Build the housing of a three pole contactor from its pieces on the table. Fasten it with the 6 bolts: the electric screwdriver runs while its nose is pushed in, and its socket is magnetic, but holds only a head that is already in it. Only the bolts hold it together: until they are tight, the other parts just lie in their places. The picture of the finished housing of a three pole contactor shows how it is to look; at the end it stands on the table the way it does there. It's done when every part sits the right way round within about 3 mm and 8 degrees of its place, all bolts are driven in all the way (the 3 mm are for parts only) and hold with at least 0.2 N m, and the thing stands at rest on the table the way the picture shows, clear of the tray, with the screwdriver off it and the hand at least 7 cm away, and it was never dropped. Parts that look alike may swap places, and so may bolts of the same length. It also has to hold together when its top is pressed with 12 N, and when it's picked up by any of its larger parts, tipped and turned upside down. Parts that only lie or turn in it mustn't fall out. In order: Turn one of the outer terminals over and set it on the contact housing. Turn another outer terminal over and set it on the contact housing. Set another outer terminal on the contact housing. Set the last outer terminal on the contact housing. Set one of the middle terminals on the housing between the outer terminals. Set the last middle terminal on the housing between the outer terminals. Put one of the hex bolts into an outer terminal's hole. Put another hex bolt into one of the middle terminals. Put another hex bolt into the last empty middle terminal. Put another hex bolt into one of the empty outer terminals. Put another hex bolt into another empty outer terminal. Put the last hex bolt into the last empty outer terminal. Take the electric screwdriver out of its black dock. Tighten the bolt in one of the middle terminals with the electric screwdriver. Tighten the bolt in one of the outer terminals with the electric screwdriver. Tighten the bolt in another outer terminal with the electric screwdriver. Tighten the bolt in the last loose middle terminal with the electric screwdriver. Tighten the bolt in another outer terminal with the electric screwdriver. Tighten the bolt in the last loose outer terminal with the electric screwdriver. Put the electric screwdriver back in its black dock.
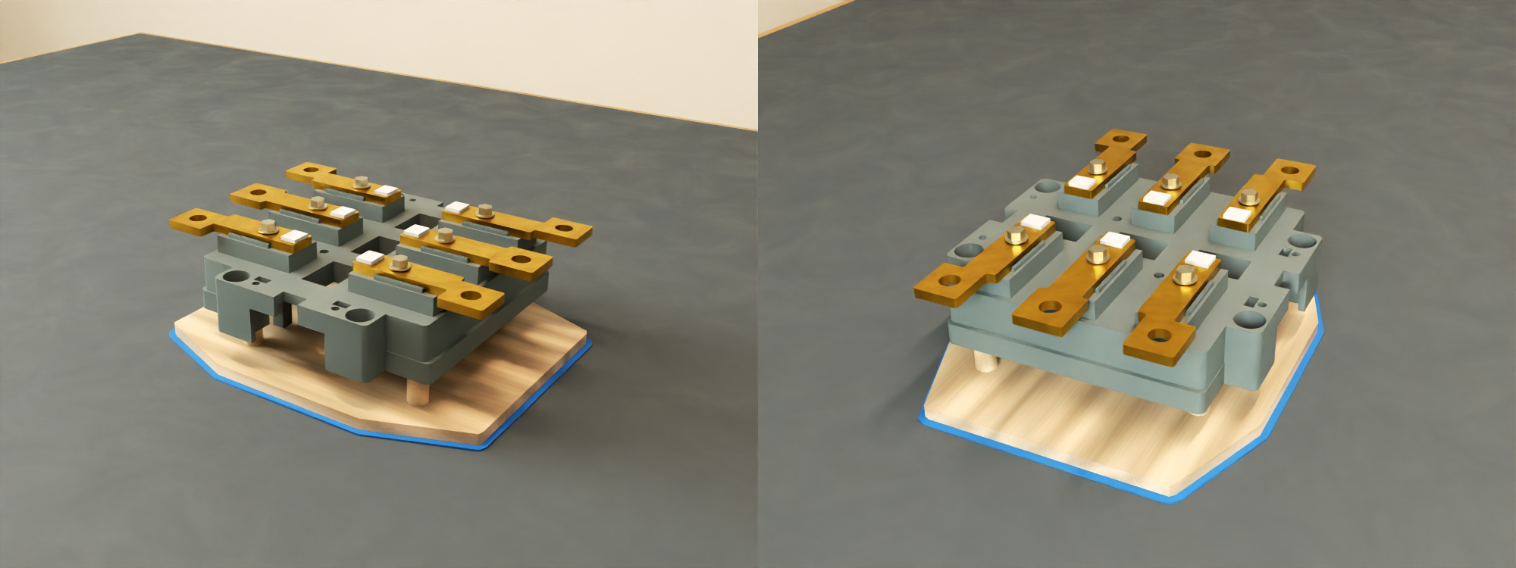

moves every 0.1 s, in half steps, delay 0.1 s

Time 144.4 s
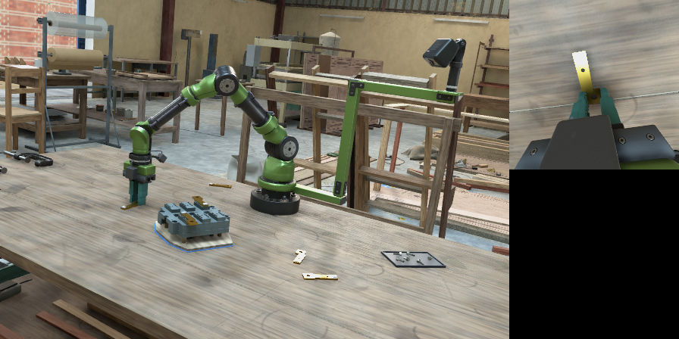C514 R420633644500600500414500551023e482528641

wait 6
R500492500
R502478498
R507460488500492500500
R515446475500482500500
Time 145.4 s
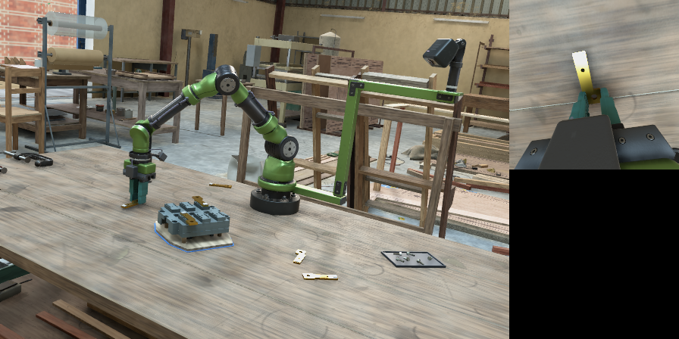C514 R420631644500600500414500551023e483527641

R522448463500472500500
R529464456500466500500
R531478454500464500500
R531480452500462498500
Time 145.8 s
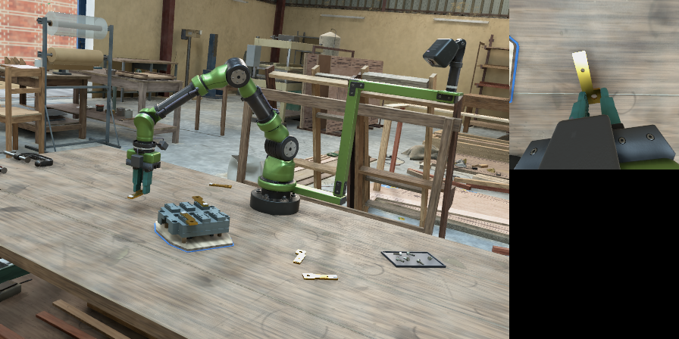C514 R426620636499600500404499529023e492519642

R531480450500462498500
R533482448500464500500
R533482448498464500500
R531480450498462500500
